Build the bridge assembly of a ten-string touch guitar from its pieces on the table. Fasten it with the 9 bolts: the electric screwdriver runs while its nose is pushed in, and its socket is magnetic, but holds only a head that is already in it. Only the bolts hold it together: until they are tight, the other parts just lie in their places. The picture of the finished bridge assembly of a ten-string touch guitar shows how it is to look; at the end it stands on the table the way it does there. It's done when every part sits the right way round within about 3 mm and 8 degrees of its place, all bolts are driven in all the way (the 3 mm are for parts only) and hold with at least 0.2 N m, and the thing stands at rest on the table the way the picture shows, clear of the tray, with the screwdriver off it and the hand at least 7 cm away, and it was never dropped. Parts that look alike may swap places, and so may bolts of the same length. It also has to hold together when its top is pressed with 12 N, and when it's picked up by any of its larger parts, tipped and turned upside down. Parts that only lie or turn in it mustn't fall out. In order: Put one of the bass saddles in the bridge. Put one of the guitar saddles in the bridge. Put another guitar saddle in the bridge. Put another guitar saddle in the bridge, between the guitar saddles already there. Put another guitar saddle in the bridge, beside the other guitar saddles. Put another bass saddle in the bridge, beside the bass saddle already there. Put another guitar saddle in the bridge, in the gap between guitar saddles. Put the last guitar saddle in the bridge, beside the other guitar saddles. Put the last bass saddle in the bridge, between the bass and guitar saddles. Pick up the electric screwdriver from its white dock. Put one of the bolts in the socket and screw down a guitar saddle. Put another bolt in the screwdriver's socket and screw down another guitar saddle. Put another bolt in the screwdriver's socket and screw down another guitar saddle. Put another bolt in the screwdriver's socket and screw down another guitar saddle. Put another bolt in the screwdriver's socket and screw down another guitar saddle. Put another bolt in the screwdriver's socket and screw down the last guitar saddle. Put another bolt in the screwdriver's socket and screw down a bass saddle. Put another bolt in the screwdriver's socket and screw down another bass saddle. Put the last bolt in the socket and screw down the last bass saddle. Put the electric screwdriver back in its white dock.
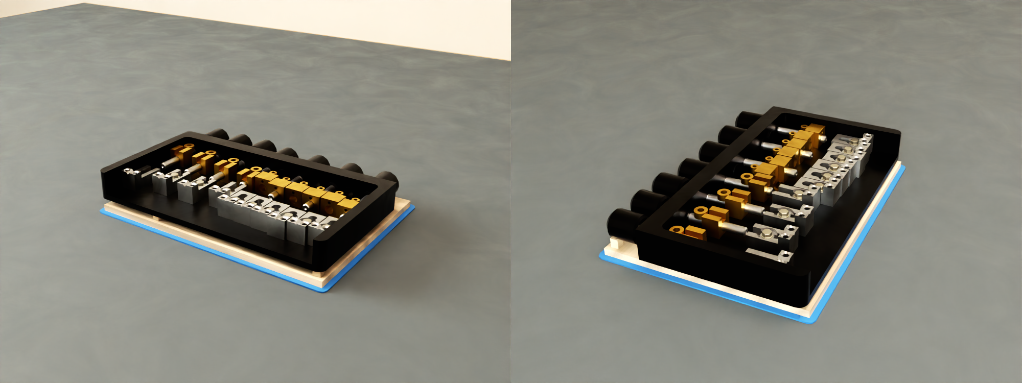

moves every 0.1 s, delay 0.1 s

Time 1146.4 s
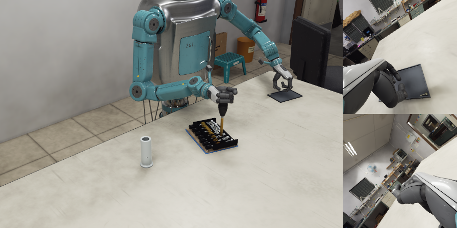C528 R570648570595494468468498405000t536563603i520534572m505533571e472674641 L646696682492598485421503561003t518466606i518440608m507457574e620642776

R499504499
Rm500511486
R500504500
R500504500
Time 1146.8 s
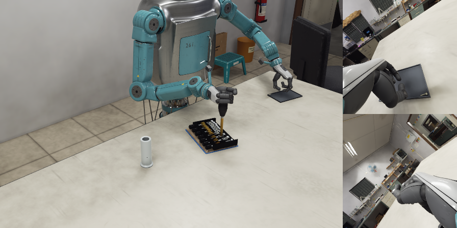C528 R569648570595494468468498405000t536563603i520535572m505533571e472674641 L646696682492598484421503561003t518466606i518440608m507457574e620642776

hold
hold
hold
R500504499
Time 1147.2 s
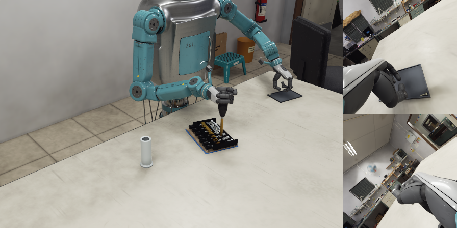C528 R570648570595494468468498405000t536563603i520535572m505533571e472674641 L646696682492598485421503561003t518466606i518440608m507457574e620642776

hold
hold
hold
hold
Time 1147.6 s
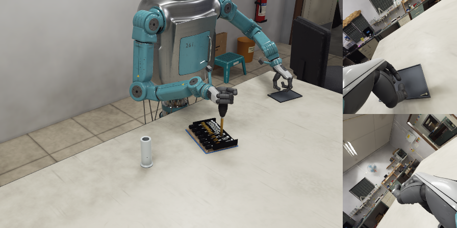C528 R570648570595494468468498405000t536563603i520535572m505533571e472674641 L646696682492598485421503561003t518466606i518440608m507457574e620642776

hold
hold
hold
R499502500m501511486
